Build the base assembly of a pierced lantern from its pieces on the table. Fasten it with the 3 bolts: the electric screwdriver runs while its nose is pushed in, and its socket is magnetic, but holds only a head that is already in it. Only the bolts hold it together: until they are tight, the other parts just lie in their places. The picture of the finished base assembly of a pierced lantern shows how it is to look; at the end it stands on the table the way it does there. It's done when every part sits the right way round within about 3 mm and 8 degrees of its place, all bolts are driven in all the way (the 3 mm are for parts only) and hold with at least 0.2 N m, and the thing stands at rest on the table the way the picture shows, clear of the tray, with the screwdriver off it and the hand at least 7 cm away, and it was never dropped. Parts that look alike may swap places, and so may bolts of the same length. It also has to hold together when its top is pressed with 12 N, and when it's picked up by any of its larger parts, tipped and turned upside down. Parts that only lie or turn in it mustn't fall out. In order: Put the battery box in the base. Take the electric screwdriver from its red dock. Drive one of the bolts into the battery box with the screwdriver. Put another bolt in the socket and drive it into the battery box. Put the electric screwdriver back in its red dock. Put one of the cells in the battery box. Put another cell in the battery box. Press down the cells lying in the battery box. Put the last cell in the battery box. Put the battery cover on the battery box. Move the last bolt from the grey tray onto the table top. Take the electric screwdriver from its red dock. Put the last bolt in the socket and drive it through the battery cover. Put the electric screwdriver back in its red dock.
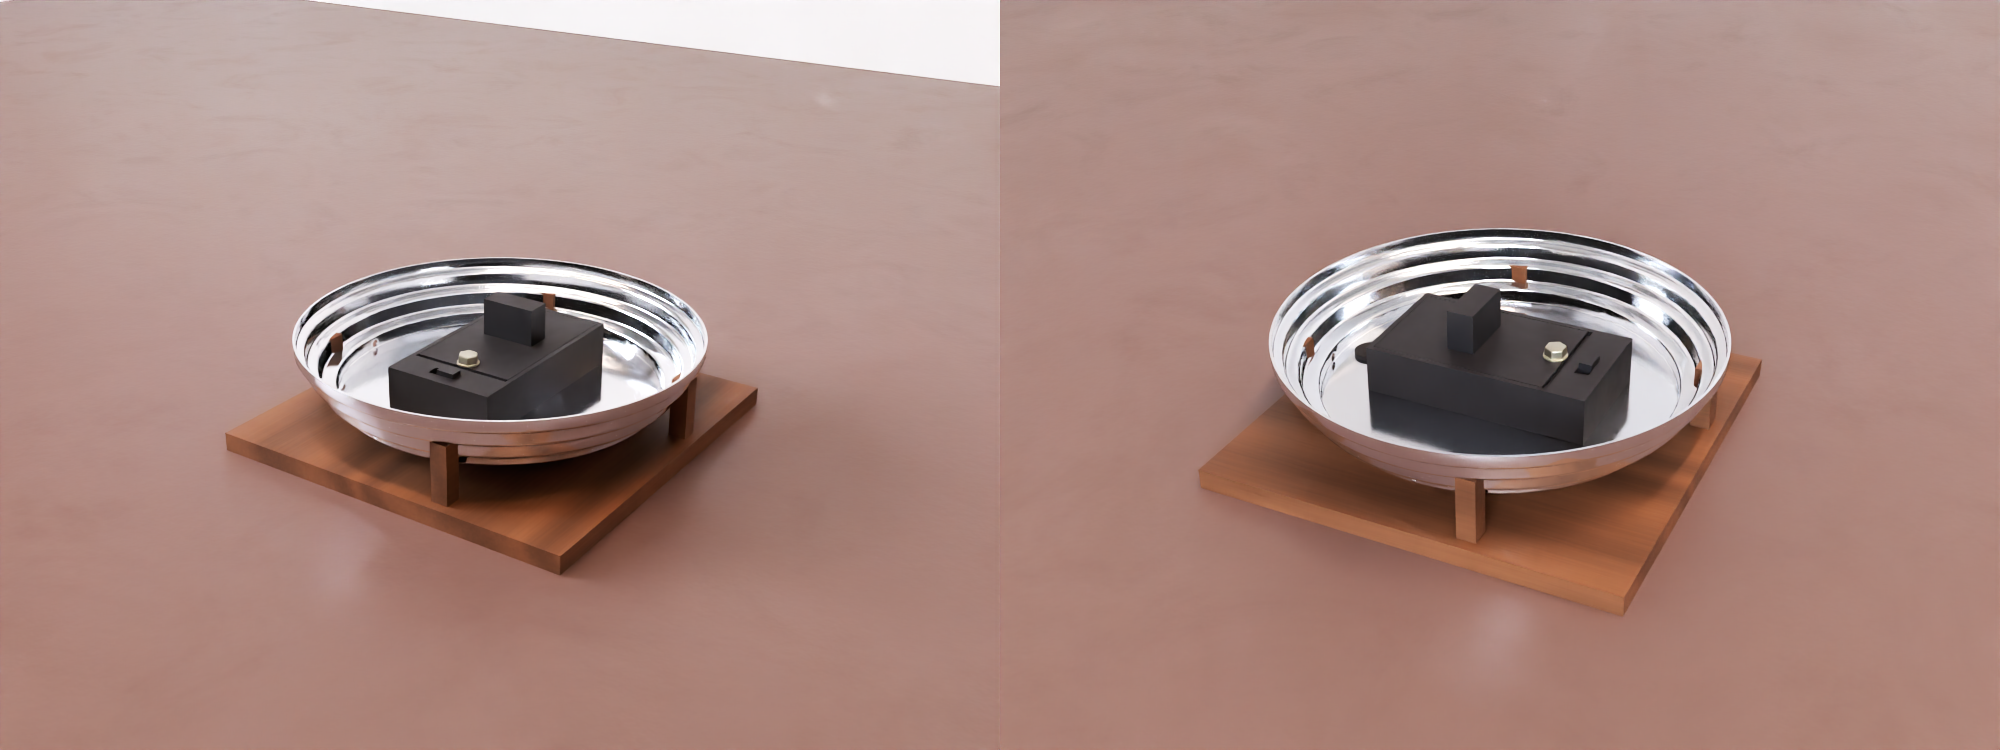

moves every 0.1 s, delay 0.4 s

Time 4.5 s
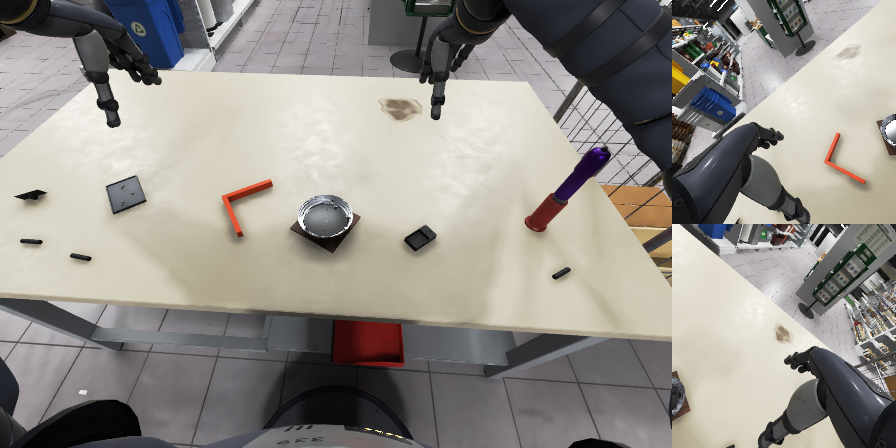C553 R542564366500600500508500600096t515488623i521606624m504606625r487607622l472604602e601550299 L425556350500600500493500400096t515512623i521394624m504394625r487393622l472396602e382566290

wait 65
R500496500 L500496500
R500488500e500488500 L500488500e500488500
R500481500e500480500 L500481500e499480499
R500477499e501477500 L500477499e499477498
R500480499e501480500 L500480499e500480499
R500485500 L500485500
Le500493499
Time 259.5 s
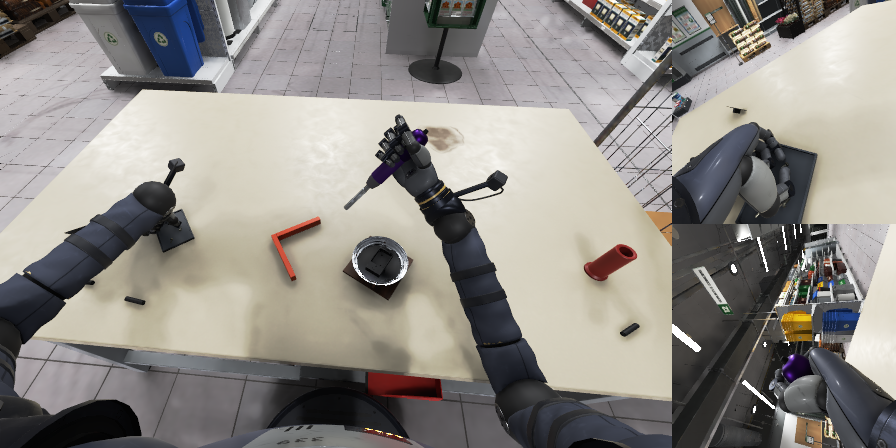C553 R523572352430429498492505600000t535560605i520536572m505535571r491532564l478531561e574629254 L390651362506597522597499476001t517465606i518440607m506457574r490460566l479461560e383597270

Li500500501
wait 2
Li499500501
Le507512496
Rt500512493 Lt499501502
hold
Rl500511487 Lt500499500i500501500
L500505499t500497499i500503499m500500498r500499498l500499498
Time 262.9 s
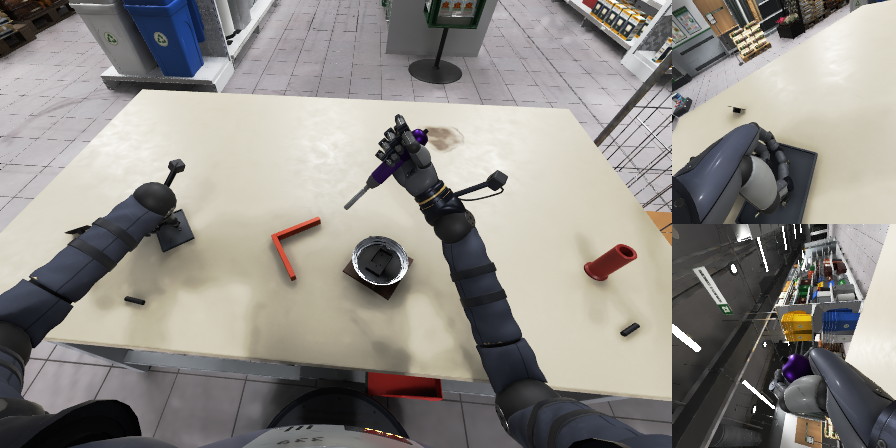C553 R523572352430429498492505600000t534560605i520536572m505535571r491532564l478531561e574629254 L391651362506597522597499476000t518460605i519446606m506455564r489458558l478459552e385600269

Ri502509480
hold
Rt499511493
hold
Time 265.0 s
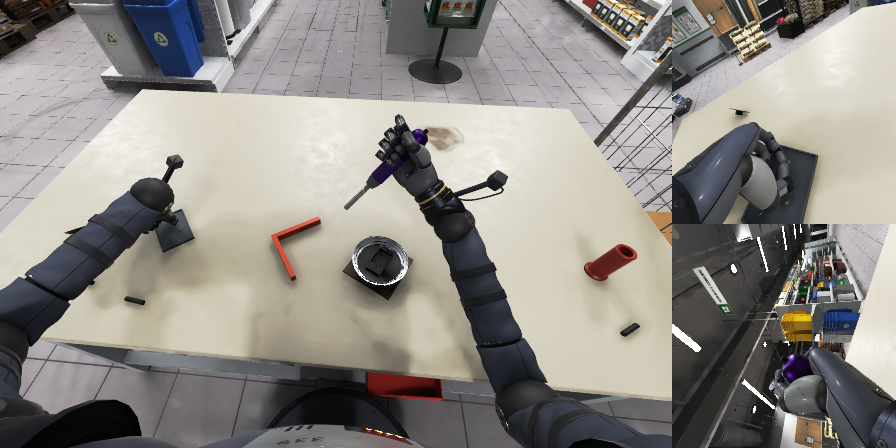C553 R523572352430429498492505600000t534560605i520536572m505535571r491532564l478531561e574629254 L391649362506597522597499476000t518460606i519447607m506455564r489458558l478459552e384599269

hold
Rm501506481
Rl499511488
hold
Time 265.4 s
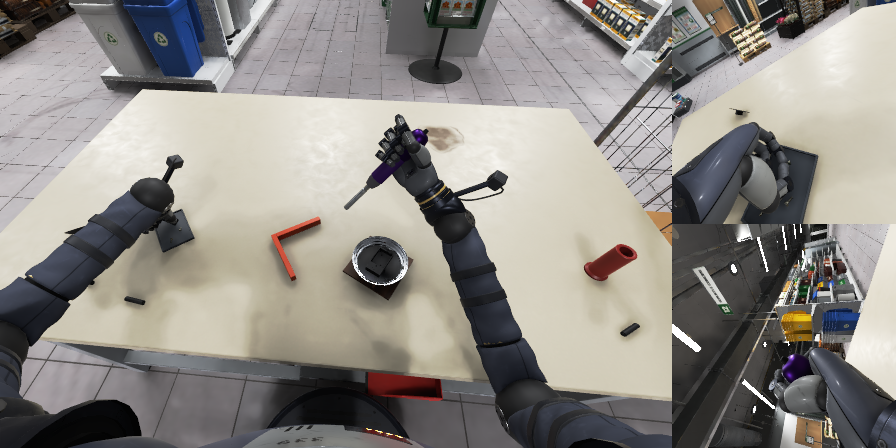C553 R523572352430429498492505600000t535560605i520536572m505535571r491532564l478531561e574629254 L391649362506597522597499476000t518460606i519447607m506455564r489458558l478459552e384599269

hold
Ri501509480
hold
hold
hold
hold
Rt499512492
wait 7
Rt500511493
hold
Rl499511489
hold
Rt500511494 L500499500
L503496500500501499500
Ri502509480 L507492499501502498500t501497499
L513488498503504497500
L521485496505506495500
L530481493506509492500
Rl499511488 L537479492508511491500
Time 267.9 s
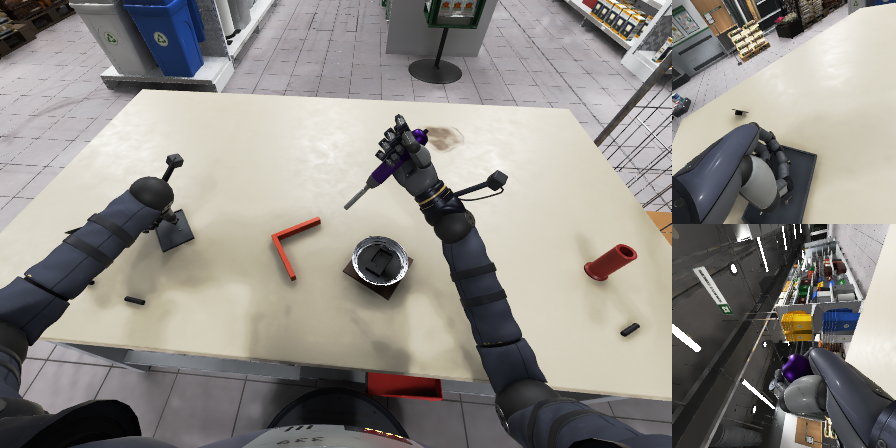C553 R523572352430429498492505600000t534560605i520536572m506535571r491532564l478531561e574629254 L392647362508597522597498475000t518460606i519447607m506455564r489458557l478459552e384599269

L542481490509513489500e490495485
L546484489509515488500
L547487490510515488500
L548490491510515488500
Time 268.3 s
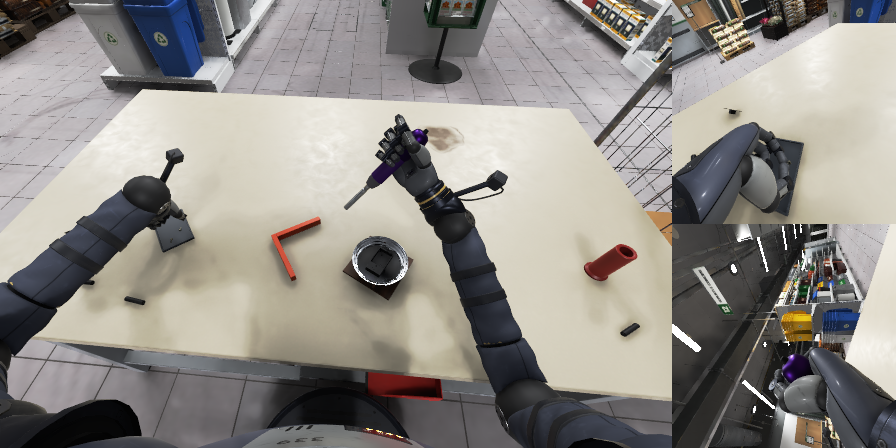C553 R523572352430429498492505600000t535560605i520536572m506535571r491532564l478531561e574629254 L405639359521593529592491462000t518459606i519447607m506455564r489458557l478459552e381598264

L548491491510515488500e499503488
L548492491510515487500
L548493490510514487500
L549494490511514488500
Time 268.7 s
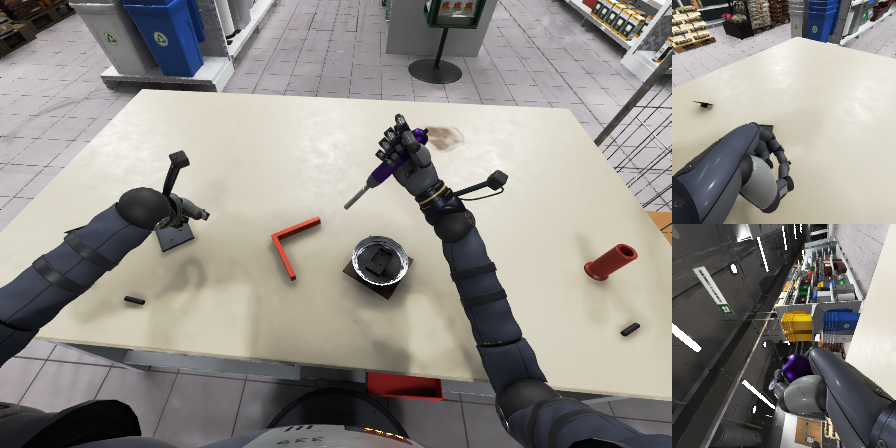C553 R523571352430429498492505600000t535560605i520536572m506535571r491532564l478531561e574629254 L426633355544583535579483441000t518459606i519447607m506455564r489458557l478459552e378598258

L549496492511515488500e508512494
L548498493510515488500
L548498494510515488500
L550499494510515488500
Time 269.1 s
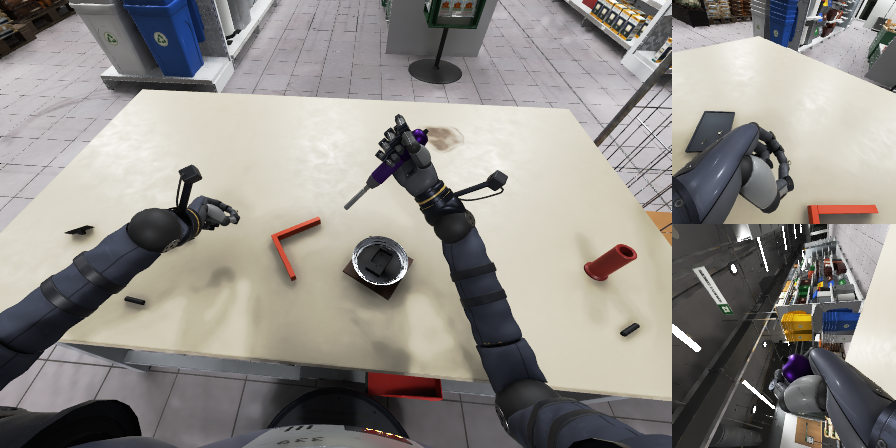C553 R523572352430429498492505600000t535560605i520536572m506535571r491532564l478531561e574629254 L448629351565567535561481423000t518459606i519447607m506455564r489458557l478459552e381602254

L550500494510514488500
Rt499512492 L549499495510514488500
L548499497510514488500e516510515
L545498499509513489500
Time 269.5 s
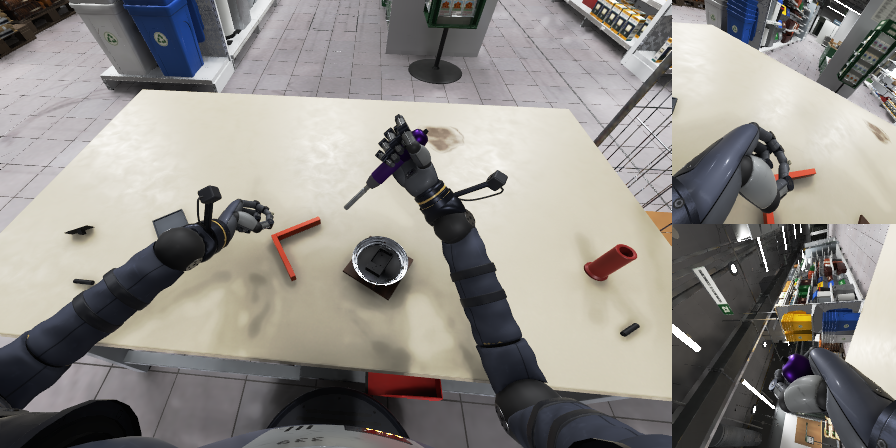C553 R523572352430429498492505600000t535560605i520536572m506535571r491532564l478531561e574629254 L471628348583549526538484409000t518459606i520447607m506455564r489458557l478459552e386609253

L539497499507510492500
L532497498506507494500
Rr499510487 L523498498504505496500
Rt499511494 L515498499502503498500
